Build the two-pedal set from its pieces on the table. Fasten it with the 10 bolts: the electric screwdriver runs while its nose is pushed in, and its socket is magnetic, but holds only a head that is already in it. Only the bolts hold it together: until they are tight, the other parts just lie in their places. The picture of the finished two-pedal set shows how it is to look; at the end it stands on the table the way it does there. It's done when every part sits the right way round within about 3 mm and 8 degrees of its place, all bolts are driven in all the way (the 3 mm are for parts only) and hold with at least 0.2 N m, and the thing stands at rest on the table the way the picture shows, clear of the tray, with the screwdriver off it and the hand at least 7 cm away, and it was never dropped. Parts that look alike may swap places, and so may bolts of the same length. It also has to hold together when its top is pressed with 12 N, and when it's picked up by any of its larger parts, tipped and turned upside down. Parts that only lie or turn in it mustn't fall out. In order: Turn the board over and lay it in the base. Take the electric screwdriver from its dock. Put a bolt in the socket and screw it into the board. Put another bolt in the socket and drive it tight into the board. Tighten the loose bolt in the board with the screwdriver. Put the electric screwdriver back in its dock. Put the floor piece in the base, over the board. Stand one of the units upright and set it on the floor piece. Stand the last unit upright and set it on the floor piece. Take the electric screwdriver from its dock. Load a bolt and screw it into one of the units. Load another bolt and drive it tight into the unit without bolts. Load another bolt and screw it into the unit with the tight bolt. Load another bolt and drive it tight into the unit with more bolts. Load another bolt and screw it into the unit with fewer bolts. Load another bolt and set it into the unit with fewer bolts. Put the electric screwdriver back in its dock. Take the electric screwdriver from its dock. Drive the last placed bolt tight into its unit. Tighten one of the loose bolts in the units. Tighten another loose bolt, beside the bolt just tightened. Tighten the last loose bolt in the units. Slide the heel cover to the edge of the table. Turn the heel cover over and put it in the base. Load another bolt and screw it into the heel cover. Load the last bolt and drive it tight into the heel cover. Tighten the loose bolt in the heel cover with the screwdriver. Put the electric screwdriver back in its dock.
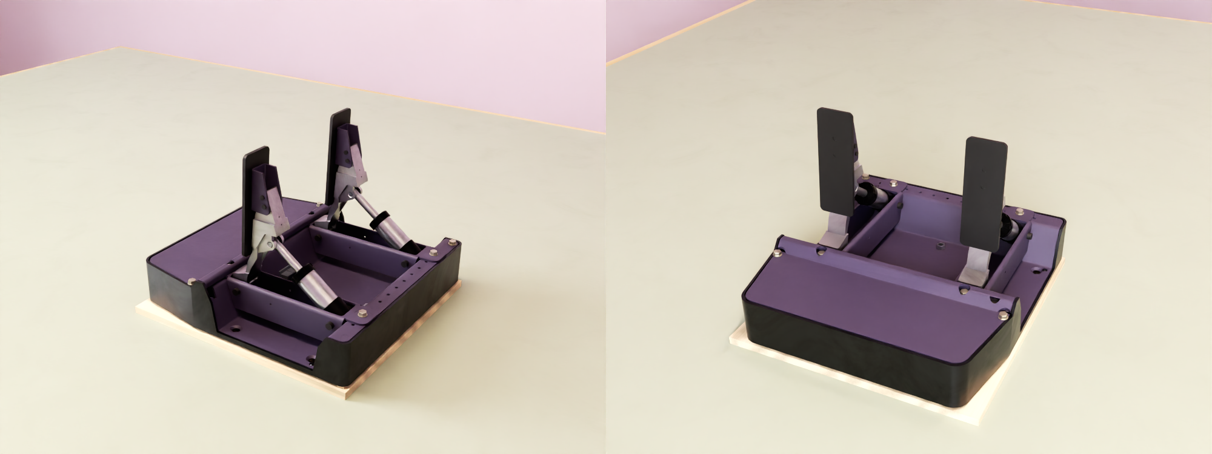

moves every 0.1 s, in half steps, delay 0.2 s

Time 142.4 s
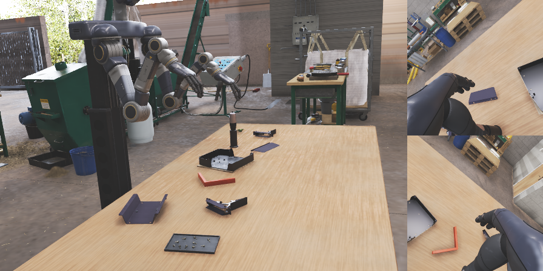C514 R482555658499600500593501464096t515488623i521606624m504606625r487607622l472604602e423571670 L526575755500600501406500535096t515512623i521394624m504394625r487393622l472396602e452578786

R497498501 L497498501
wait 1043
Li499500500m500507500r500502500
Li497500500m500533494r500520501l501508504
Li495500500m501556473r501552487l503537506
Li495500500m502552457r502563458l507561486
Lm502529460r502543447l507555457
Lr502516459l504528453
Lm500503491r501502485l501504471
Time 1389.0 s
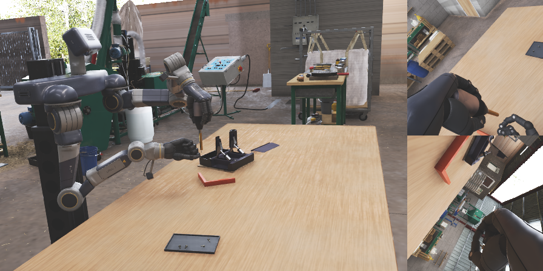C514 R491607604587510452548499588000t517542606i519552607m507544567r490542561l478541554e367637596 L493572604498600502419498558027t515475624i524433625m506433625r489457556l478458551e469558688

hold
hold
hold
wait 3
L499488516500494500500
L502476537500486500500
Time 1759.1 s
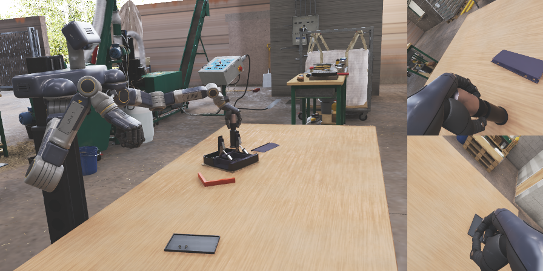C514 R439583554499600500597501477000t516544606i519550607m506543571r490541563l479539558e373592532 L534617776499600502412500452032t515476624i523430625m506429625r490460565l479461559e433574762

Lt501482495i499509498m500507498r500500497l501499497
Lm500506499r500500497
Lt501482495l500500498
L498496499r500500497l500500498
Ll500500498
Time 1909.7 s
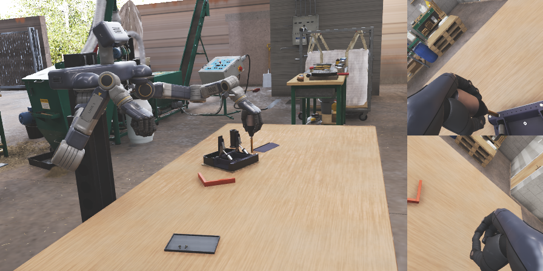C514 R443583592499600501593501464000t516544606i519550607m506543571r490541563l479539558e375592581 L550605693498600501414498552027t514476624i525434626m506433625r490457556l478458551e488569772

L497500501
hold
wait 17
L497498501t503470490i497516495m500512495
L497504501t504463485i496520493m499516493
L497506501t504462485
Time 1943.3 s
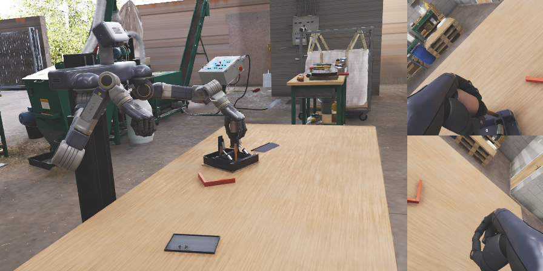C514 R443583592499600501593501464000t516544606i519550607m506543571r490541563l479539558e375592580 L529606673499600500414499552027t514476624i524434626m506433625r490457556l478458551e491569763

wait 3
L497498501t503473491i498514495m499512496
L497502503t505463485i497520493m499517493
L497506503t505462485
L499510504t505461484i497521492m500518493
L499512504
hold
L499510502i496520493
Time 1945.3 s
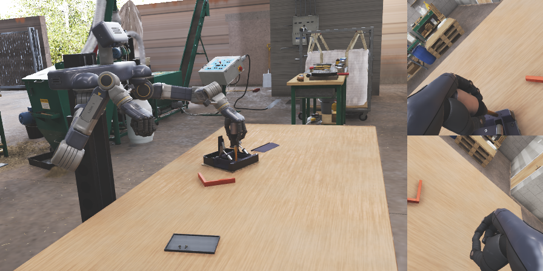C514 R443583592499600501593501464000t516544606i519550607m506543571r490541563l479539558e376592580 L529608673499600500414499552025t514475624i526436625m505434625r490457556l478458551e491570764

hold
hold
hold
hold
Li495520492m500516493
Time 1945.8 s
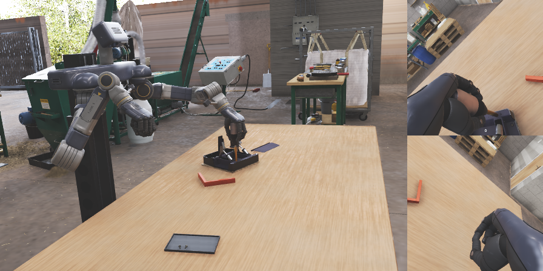C514 R443583592499600501593501464000t516544606i519550607m506543571r490541563l479539558e376592580 L529608673499600500414499552025t514475624i526436625m505434625r490457556l478458551e491570764

Lt497461484i495521492m501514494
hold
Lm501516493
Lt501462484
hold
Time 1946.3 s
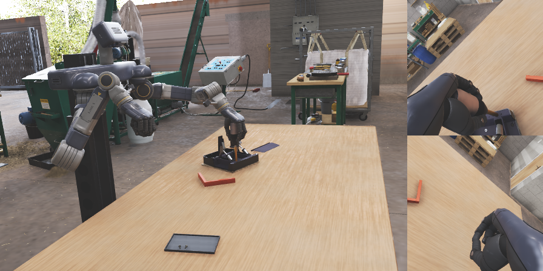C514 R443583592499600501593501464000t516544606i519550607m506543571r490541563l479539558e376592580 L529608673499600500414499551025t517475625i525435626m505435625r490457556l478458551e491570763

Lt501462484
hold
hold
hold
Lt501462484
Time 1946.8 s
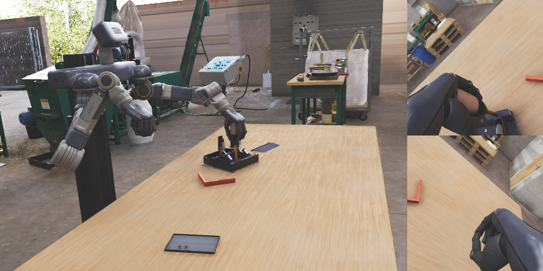C514 R443583592499600501593501464000t516544606i519550607m506543571r490541563l479539558e376592580 L529609673499600500414499552025t516475624i525436626m505434625r490457556l478458551e491570764

Lt500463485i496520493m500516493
Lt499467488i496517494m500514495
L497508501t499471490i496515495m501512495
L499504504t500473491i496514496m501511496
L499500504t500477493i497512496m501510496
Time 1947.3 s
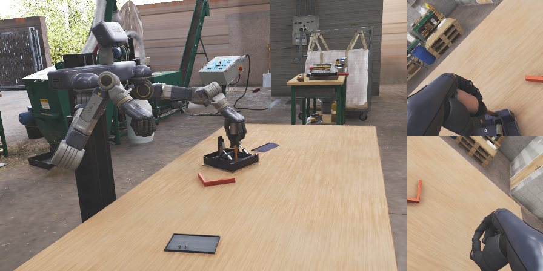C514 R443583592499600501593501464000t516544606i519550607m506543571r490541563l479539558e376592580 L529608673499600500414499552025t514475624i526436626m505434626r490457556l478458551e491570764

L499500504t500490498i499505499m500504499
L497502503503500499500t500501500i500500499m499500500
Lt500501500i500498500m499498500
L498504506t500502500i500497500m500497500
Lt499503500i500496500m500496500
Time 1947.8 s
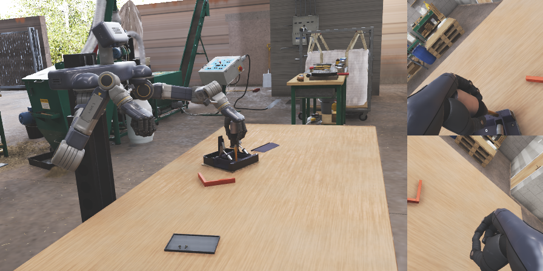C514 R443583592499600501593501464000t516544606i519550607m506543571r490541563l479539558e376592580 L529608673499600501414499552029t515478625i526434625m505433626r490457556l478458551e491570763

Li499495500m501496500r500501502l500501503
Lt500498500i498504500m501504500r500503510l501503509
Li498506500r500502510
Lm501506500
L497502501t500497499i499503499m500502499
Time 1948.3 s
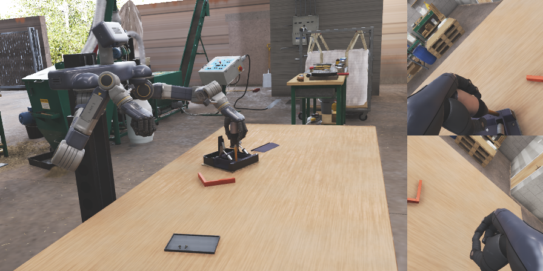C514 R443583592499600501593501464000t516544606i519550607m506543571r490541563l479539558e376592580 L529608674500600501414499552033t515479625i524432626m506431626r490460562l479461556e491570764

Lt501489498i499506498m500505498r500500499l500499499
Lt502481495i499510497m500508496r500500497l500500497
L497504503t502478495i499512497m500510496
Lr500500497l501500497
Lr500500497
Ll501499498
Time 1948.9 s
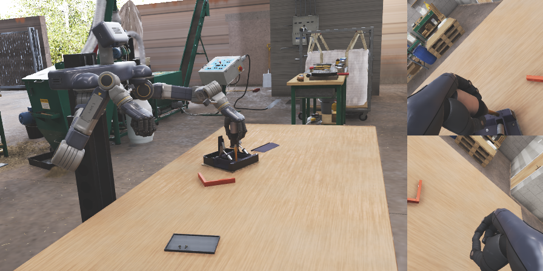C514 R443583592499600501593501464000t516544606i519550607m506543571r490541563l479539558e376592580 L529608674500600501414499552028t515477624i524434626m507434625r490460564l479461557e491570763

Lr500500497l500500498
L497496501l500500498
L497490503r500500497l500500498
L497476501l500499498
L497460501m499510496r500499498e506474496
L497456501t502480494r500499498l500499499
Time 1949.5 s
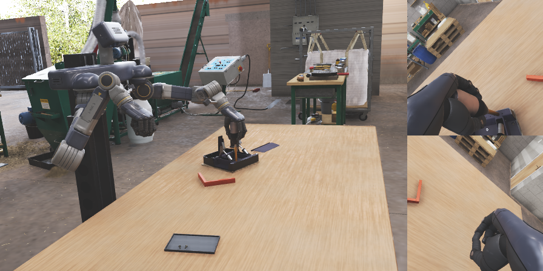C514 R444583592499600501593501464000t516544606i519550607m506543571r490541563l479539558e376592580 L529607674499600501414499551027t515476624i525434626m507433625r490460559l479461553e491570763

L497466501l500499499
L499480502r499499498
Ll500499499
Lr500499499
Lr500498499
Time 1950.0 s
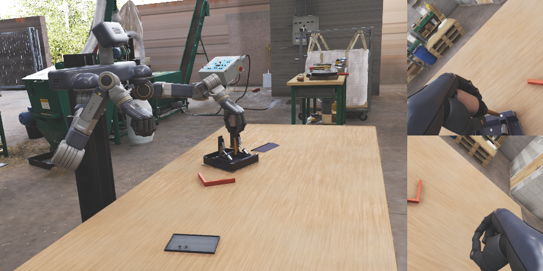C514 R443583592499600501593501464000t516544606i519550607m506543571r490541563l479539558e376592580 L529599674499600501414499552027t515476624i525434626m506434625r490459557l479459551e492565763

hold
Li497512496
hold
hold
hold
hold
hold
hold
hold
hold
hold
hold
hold
hold
hold
hold
hold
hold
hold
hold
Lm500509497
Lt502479495
hold
hold
hold
Lt502479494
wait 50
Lt501479494
hold
hold
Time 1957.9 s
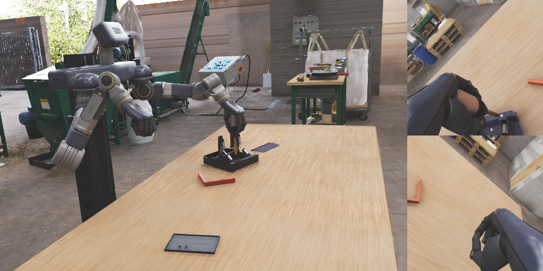C514 R443583592499600501593501464000t516544606i519550607m506543571r490541563l479539558e376592580 L529599674499600501414499552027t514476624i524434626m506434626r490457556l478458551e492565763

Lt502479494
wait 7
Lt503479494
hold
hold
hold
hold
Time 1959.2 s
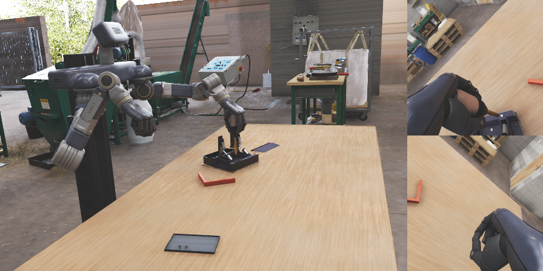C514 R443583592499600501593501464000t516544606i519550607m506543571r490541563l479539558e376592580 L529599674499600501414499552027t514476624i524434625m506434626r490457556l478458551e492565763

hold
hold
hold
hold
Li499511496
hold
Li499511497
hold
hold
hold
hold
hold
hold
hold
hold
hold
hold
hold
hold
hold
hold
hold
hold
hold
hold
hold
hold
hold
hold
hold
hold
hold
hold
hold
hold
Lt503479494
hold
hold
hold
hold
hold
hold
hold
hold
hold
hold
hold
hold
hold
hold
hold
hold
hold
hold
hold
hold
hold
hold
hold
hold
hold
hold
hold
hold
hold
hold
Li498512496
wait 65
Li497512496
hold
Li497512497
hold
hold
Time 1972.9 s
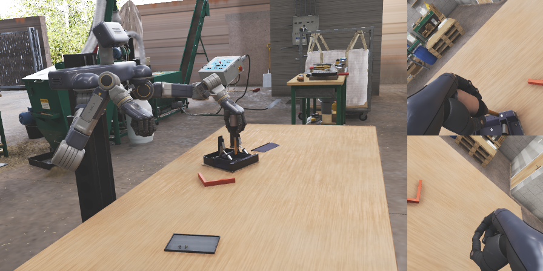C514 R443583592499600501593501464000t516544606i519550607m506543571r490541563l479539558e376592580 L529599674499600501414499552027t515476624i524434625m506434626r490457556l478458551e492565763

hold
hold
hold
hold
hold
hold
hold
hold
Lt502479494
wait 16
Lt501479494
hold
hold
hold
Lt502479494
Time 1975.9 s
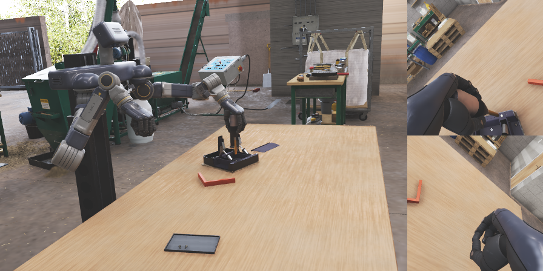C514 R443583592499600501593501464000t516544606i519550607m506543571r490541563l479539558e376592580 L529599674499600501414499552027t514476624i524434626m506434626r490457556l478458551e492565763

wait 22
Li499512496
hold
hold
hold
Li498511497
L497496501t503479494
L495480502500504500500
L489460507500510500500
L485432514501516498500
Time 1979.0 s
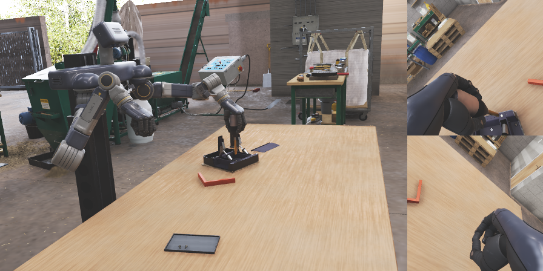C514 R443583592499600501593501464000t516544606i519550607m506543571r490541563l479539558e376592580 L529599674499600501414499552027t514476624i524434626m506434626r490457556l478458551e492564763

L481410517500522500500e499460515
L476406519500528500500
L471414522500534500500
L463434527500540500500
L457454532499546502500e490498528
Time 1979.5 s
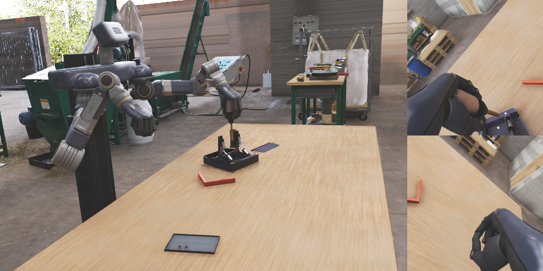C514 R443583592499600501593501464000t516544606i519550607m506543571r490541563l479539558e375592580 L524579677500600502427499568027t515476624i524434626m506434626r490457556l478458551e492556767

L455480533499552502500
L452502534500556500500
L455526531500552500500
L461544527499544502500
L467566522499538502500e482556521
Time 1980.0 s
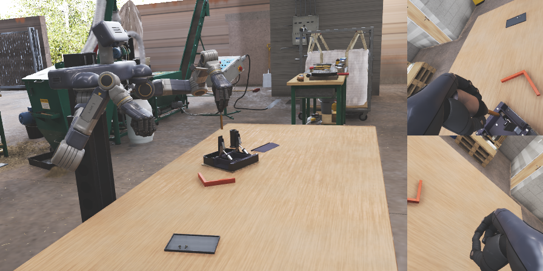C514 R443583592499600501593501464000t516544606i519550607m506543571r490541563l479539558e375592581 L514572685501600502460499592027t515476624i524434626m506434626r490457556l478458551e489559773

L472582520500534500500
L474588519500528500500
L478584516499524502500
L484564509502516501500e480540510
L492540504
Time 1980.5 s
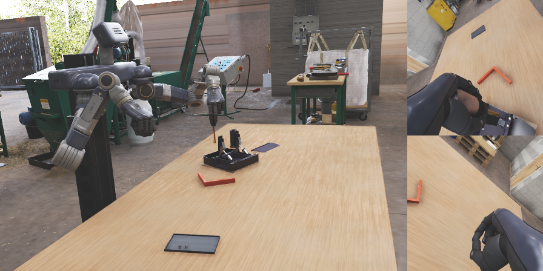C514 R443583592499600501593501464000t516544606i519550607m506543571r490541563l479539558e376592580 L506591691501600501495499600027t515476624i524434626m506434626r490457556l478458551e483576779

L496518501
hold
hold
hold
hold
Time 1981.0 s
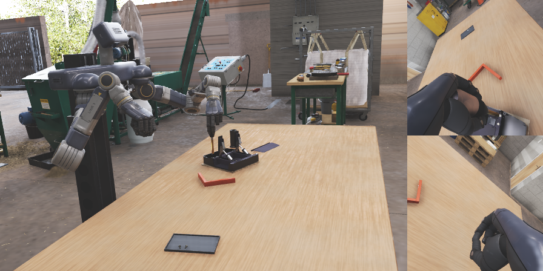C514 R443583592499600501593501464000t516544606i519550607m506543571r490541563l479539558e376592580 L504602692501600502502498600027t515476624i524434626m506434626r490457556l478458551e480583780

hold
hold
hold
hold
hold
hold
hold
hold
hold
hold
hold
hold
hold
hold
hold
Li498512496
hold
hold
Lt502479494
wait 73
Li497512497
hold
hold
hold
hold
hold
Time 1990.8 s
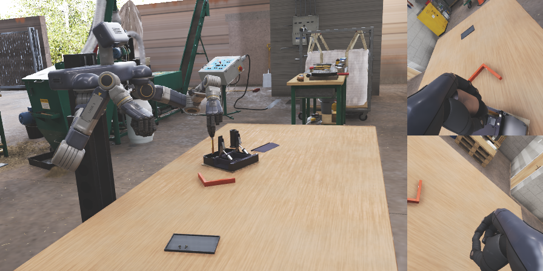C514 R443583592499600501593501464000t516544606i519550607m506543571r490541563l479539558e376592580 L504602692501600502502498600027t515476624i523434626m506434626r490457556l478458551e480583780

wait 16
Lt501479494
hold
Li499512496
Lt502479494
hold
hold
hold
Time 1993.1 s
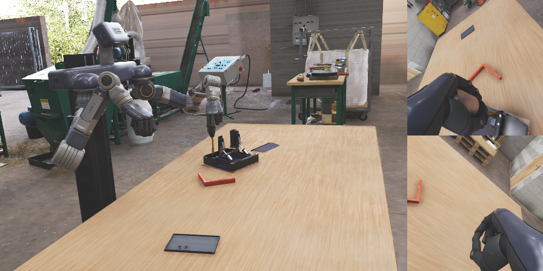C514 R443583592499600501593501464000t516544606i519550607m506543571r490541563l479539558e376592580 L504602692501600502502498600027t514476624i524434626m506434626r490457556l478458551e480583780

hold
hold
hold
hold
hold
hold
hold
hold
hold
hold
hold
Lt503479494
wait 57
Li497512496
hold
hold
hold
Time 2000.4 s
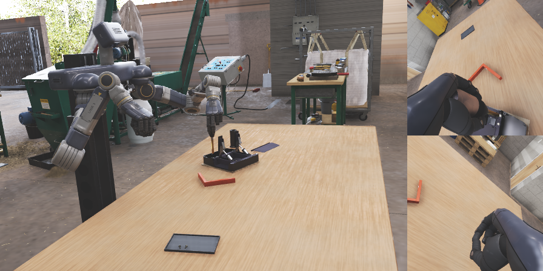C514 R443583592499600501593501464000t516544606i519550607m506543571r490541563l479539558e376592580 L504602692501600502502498600027t515476624i524434626m506434626r490457556l478458551e480583780

hold
hold
hold
hold
Lt502479494
hold
hold
hold
Li499512497
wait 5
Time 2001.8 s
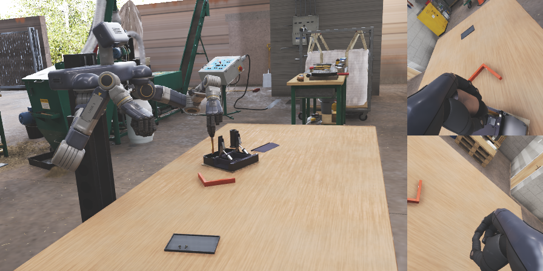C514 R443583592499600501593501464000t516544606i519550607m506543571r490541563l479539558e376592580 L504602692501600502502498600027t514476624i524434626m506434626r490457556l478458551e480583780

hold
hold
hold
hold
hold
Lm500508497
hold
hold
hold
hold
hold
hold
hold
hold
hold
hold
hold
hold
hold
hold
hold
hold
hold
hold
hold
hold
hold
hold
hold
hold
hold
hold
hold
hold
hold
hold
hold
hold
hold
hold
hold
hold
hold
hold
hold
hold
hold
hold
hold
hold
hold
hold
hold
hold
hold
Li498512496
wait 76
L497500501
L497508501
L499512502
L500514500
L500512500
L497508501
